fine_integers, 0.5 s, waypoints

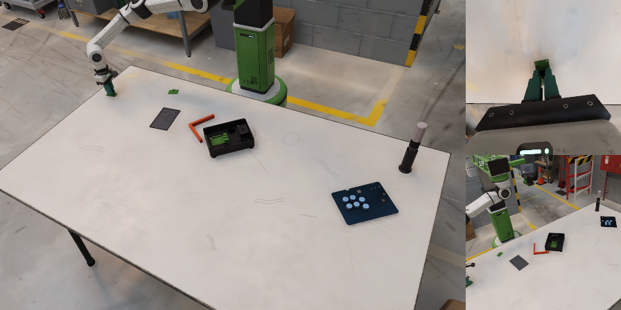R 602 -508 782, 1 0 -100, 98 21 1, 11. Base. Camera 1588 932 1897, -56 -40 -73, -50 86 -9
60193,-50831,78196,19745,24398,81,1095,0,0,0

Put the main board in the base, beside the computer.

60386,-48154,81386,20765,23594,-3,738,1,-1,0
